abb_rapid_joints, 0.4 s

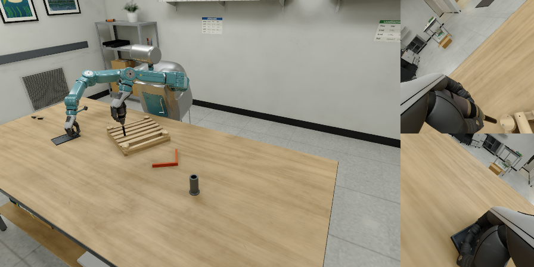R joints 119 32 -116 68 101 -42 25, 722 -198 -1, -14 13 -98, 97 22 -11, 0, tips 18 39 106, 19 51 107, 7 43 69. L joints 135 32 -98 63 88 -78 33, 717 255 228, -8 2 -100, -100 -5 8, 25, tips 20 -27 123, 23 -68 124, 6 -67 124. Torso joints 106. Base. Camera 1487 1180 761, -75 -45 -49, -50 87 -2
T_ROB_R: MoveAbsJ [118.9,32.2,-116.4,68.2,101.4,-41.6,24.7], vmax, fine, tool0;
T_ROB_R: g_MoveTo 0.0;
T_ROB_R: Set_thumb [17.8,38.8,105.8];
T_ROB_R: Set_index [19.4,51.5,107.4];
T_ROB_R: Set_middle [6.6,43.4,68.9];
T_ROB_L: MoveAbsJ [135.2,32.0,-98.3,62.9,88.0,-78.4,33.2], vmax, fine, tool0;
T_ROB_L: g_MoveTo 25.0;
T_ROB_L: Set_thumb [20.1,-27.2,123.4];
T_ROB_L: Set_index [23.3,-67.7,124.4];
T_ROB_L: Set_middle [5.6,-66.6,123.8];
Set_torso [106.5];
Set_base [0.0,0.0,0.0];

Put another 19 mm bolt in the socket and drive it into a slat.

T_ROB_R: MoveAbsJ [120.2,32.6,-115.7,68.8,101.6,-43.4,24.8], vmax, fine, tool0;
T_ROB_R: Set_thumb [18.4,42.5,104.0];
T_ROB_R: Set_index [20.0,48.1,105.3];
T_ROB_R: Set_middle [6.6,43.5,63.9];
T_ROB_L: MoveAbsJ [135.3,32.0,-98.3,62.9,88.0,-78.5,33.1], vmax, fine, tool0;
T_ROB_L: g_MoveTo 9.6;
T_ROB_L: Set_thumb [20.9,-59.1,109.4];
T_ROB_L: Set_index [20.7,-51.4,119.4];
T_ROB_L: Set_middle [5.1,-52.6,117.0];
